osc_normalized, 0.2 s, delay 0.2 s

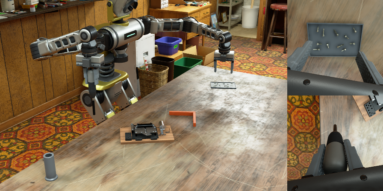R 235 -486 270, 0 0 -100, 96 26 0, 33. L 495 402 97, -3 13 -99, 97 23 0, 84. Base. Camera 1278 -1694 853, -50 78 -38, 84 53 -2

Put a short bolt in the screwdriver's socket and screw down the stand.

[0.000, 0.000, 0.000, 0.000, 0.000, 0.000, 1.00, -0.020, -0.074, -0.132, -0.100, -0.049, 0.264, 0.40, 0.000, 0.000, 0.000]
